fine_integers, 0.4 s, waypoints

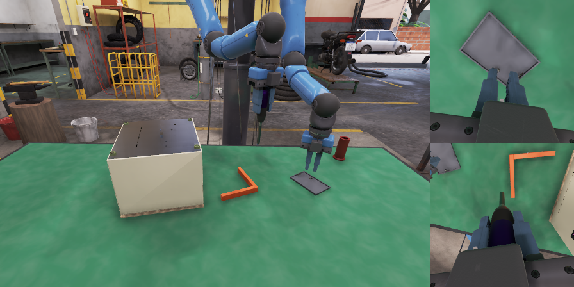R 536 114 273, 0 0 -100, 59 -81 0, 31. L 517 310 64, 0 1 -100, -32 -95 -2, 16. Base. Camera 1217 68 492, -88 -13 -46, -15 99 1
53578,11433,27286,-29880,-9652,24,3130,51724,30978,6448,-30849,5067,-26,1555,0,0,0

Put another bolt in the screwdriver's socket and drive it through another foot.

53514,11618,27374,-29911,-9669,23,2136,51668,31114,6415,-30877,5072,-54,1554,0,0,0
